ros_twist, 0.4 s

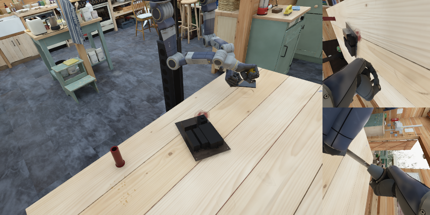R 627 -67 950, 74 -18 -65, 36 92 15, 0, tips 36 63 103, 20 35 71, 6 34 70, -9 31 65, -22 32 60. L 503 5 857, 77 22 -59, 8 90 44, 0, tips 18 -40 106, 20 -52 107, 7 -45 63, -11 -43 56, -22 -41 51. Base. Camera 1006 -996 1562, -63 46 -62, 66 74 -12

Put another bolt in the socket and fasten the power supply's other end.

right_twist: {linear: {x: 0.000, y: -0.003, z: -0.001}, angular: {x: 0.00, y: 0.01, z: -0.02}}
right_gripper: {position: 0.000}
right_thumb: {thumb_x: 0.000, thumb_y: 0.000, thumb_z: 0.000}
right_index: {index_x: 0.000, index_y: 0.000, index_z: 0.000}
right_middle: {middle_x: 0.000, middle_y: 0.000, middle_z: 0.000}
right_ring: {ring_x: 0.000, ring_y: 0.000, ring_z: 0.000}
right_little: {little_x: 0.000, little_y: 0.000, little_z: 0.000}
left_twist: {linear: {x: 0.002, y: 0.000, z: 0.000}, angular: {x: 0.01, y: -0.01, z: 0.02}}
left_gripper: {position: 0.000}
left_thumb: {thumb_x: 0.001, thumb_y: 0.003, thumb_z: 0.000}
left_index: {index_x: -0.005, index_y: -0.016, index_z: 0.026}
left_middle: {middle_x: 0.000, middle_y: 0.000, middle_z: 0.000}
left_ring: {ring_x: 0.000, ring_y: 0.000, ring_z: 0.003}
left_little: {little_x: 0.000, little_y: 0.000, little_z: 0.000}
cmd_vel: {linear: {x: 0.000, y: 0.000}, angular: {z: 0.000}}
